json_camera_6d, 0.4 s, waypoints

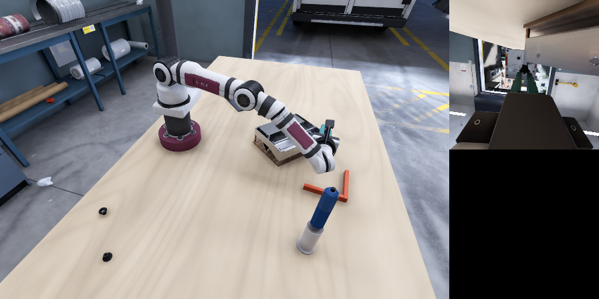R 374 -80 827, 40 -48 79, -92 -27 30, 10. Camera 591, 0 -75 -66
{"arm": {"position": [0.374, -0.080, 0.827], "rotation": [-0.073, 0.836, 0.543, -0.916, -0.272, 0.296], "gripper": 0.010}}

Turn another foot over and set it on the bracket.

{"arm": {"position": [0.374, -0.081, 0.826], "rotation": [-0.073, 0.837, 0.543, -0.916, -0.272, 0.296], "gripper": 0.010}}
